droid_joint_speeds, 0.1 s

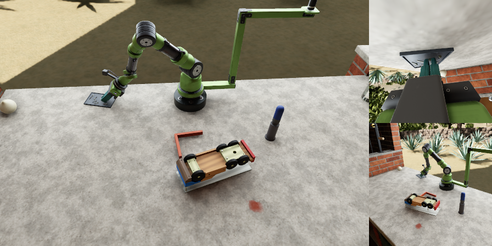R joints 55 40 -42 134 -16 -42 -126, -25 -445 781, -4 -71 -71, 100 -5 0, 6. Camera 1060 -115 1685, -70 6 -71, 7 100 1

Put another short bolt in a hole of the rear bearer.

[0.00, 0.00, 0.00, 0.00, 0.00, 0.00, 0.00, 1.00]
